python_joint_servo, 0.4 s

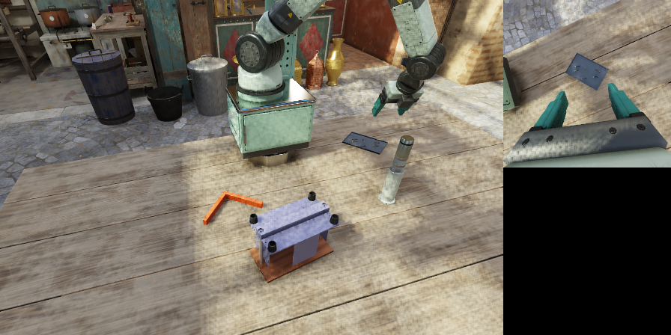R joints -40 40 19 111 23 44 51, 154 364 188, -49 11 -87, 23 97 -1, 75. Camera 873 -291 618, -77 20 -60, 27 96 -3
arm.servo_j([-0.699, 0.701, 0.329, 1.940, 0.403, 0.768, 0.888])
arm.gripper.move(0.075)

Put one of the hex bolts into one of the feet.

arm.servo_j([-0.762, 0.916, 0.337, 1.904, 0.377, 0.611, 0.809])
arm.gripper.move(0.079)
